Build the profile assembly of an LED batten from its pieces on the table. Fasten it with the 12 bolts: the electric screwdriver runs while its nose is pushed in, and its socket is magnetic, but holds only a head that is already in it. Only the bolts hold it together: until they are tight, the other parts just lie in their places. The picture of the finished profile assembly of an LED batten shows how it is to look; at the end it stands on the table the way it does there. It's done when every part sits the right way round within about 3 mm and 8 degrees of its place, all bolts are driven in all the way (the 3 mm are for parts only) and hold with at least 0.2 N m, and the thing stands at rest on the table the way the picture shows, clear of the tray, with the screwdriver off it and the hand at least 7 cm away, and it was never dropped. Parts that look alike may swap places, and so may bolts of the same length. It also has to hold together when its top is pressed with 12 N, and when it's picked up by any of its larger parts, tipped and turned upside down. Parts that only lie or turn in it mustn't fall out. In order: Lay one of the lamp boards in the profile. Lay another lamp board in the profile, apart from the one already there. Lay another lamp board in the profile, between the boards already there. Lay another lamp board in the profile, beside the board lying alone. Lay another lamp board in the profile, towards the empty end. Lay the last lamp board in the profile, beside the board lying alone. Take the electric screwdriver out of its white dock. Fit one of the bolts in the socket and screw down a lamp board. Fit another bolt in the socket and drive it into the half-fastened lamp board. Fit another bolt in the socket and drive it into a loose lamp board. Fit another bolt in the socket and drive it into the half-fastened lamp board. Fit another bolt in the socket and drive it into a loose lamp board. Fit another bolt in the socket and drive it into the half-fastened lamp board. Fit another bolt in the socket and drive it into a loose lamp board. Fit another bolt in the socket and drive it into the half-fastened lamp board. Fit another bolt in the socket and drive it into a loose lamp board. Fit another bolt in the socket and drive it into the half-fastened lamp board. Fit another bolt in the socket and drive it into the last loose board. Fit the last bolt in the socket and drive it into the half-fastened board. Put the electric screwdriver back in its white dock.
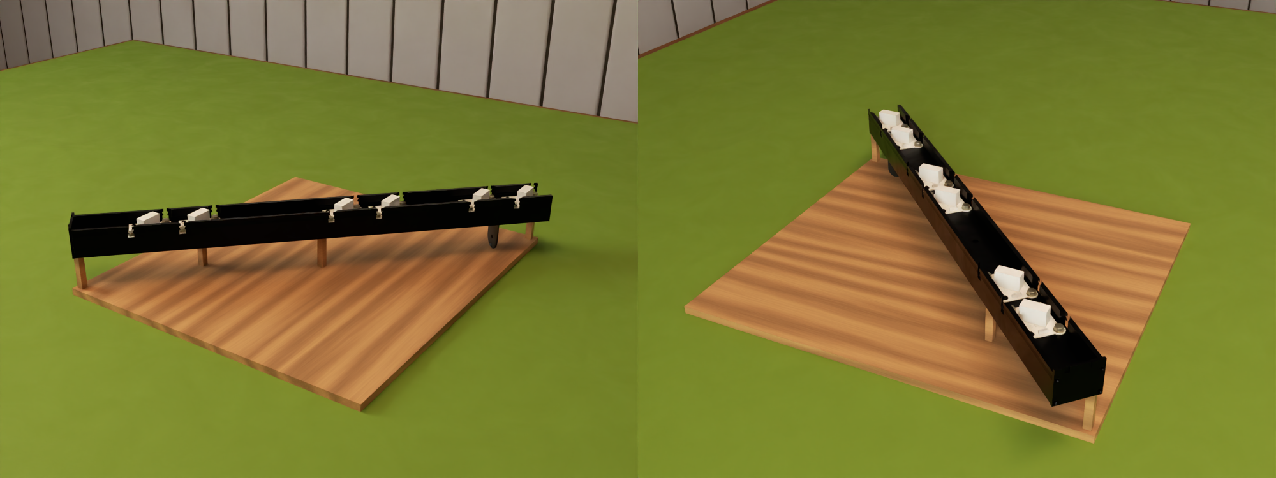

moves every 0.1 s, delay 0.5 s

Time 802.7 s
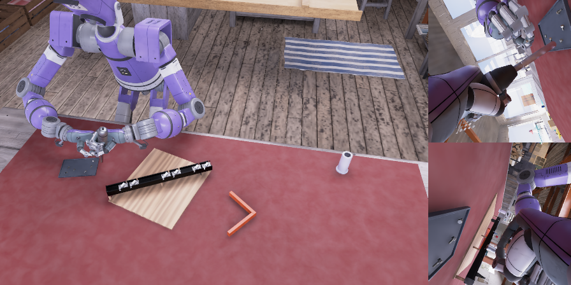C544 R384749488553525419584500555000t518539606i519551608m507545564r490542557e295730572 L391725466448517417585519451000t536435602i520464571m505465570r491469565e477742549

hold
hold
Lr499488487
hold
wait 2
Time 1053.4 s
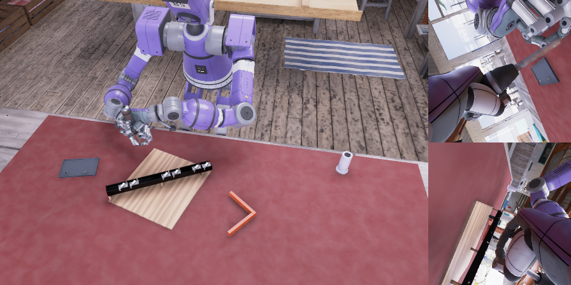C544 R428748501518526405598500519000t518539607i520551608m506544565r490542557e395744613 L413717486431529434568496427000t536435602i520464570m506465569r491468565e529724519

L498500500
R500500501 L498500499
hold
L501499500
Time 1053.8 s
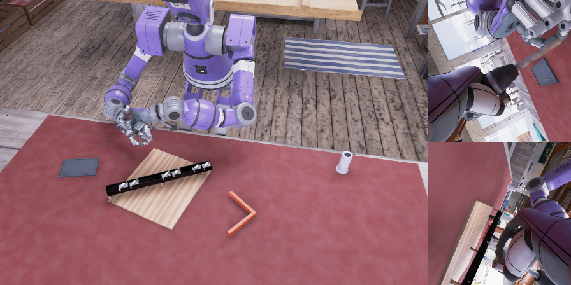C544 R428748501518526405598500519000t518539606i520551608m506544565r490542557e395744613 L414718487431529434568496427000t536434601i520464570m506465569r491468565e529725519

Lt498496498r499489488
L501498500m499491490
L500497500
R500500500 L500495499
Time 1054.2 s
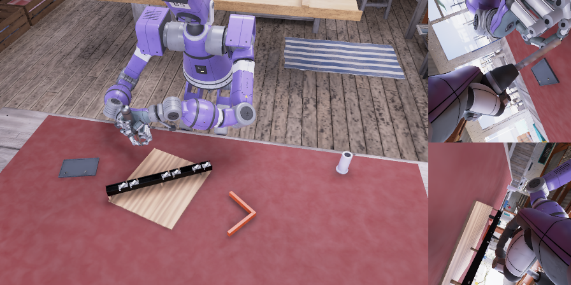C544 R428748501518526405598500519000t518538607i520551608m506544565r490542557e395744613 L413718487430529434568496427000t536434601i520464570m506465569r491468565e529724519

L500494499
L500494499
Rt500504498 L500494499
R500500500 L500493499m500492489
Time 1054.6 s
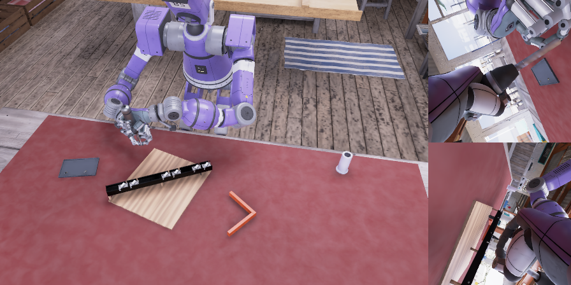C544 R428748501518526405598500519000t518538607i520551608m506544565r490542557e395744613 L414718487431529434568496427000t536435601i520464570m505465569r491468565e529724519

L500494499r499489487
L500497500
Lt498495498
hold
